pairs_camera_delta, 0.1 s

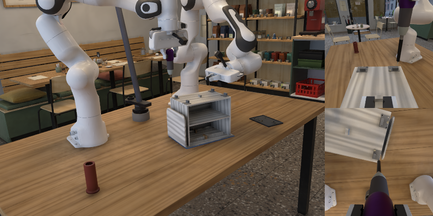R 33 -236 1391, 6 95 29, -78 23 -59, 36. L 219 -137 1435, -89 33 -32, -41 -25 88, 9. Camera 1343, -6 -95 -30

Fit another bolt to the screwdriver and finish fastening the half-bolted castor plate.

R: position x=+0 y=-1 z=+0 grip=-10 | L: position x=+0 y=+0 z=+0 rotation rx=+0.0 ry=+0.0 rz=+0.1 grip=+1
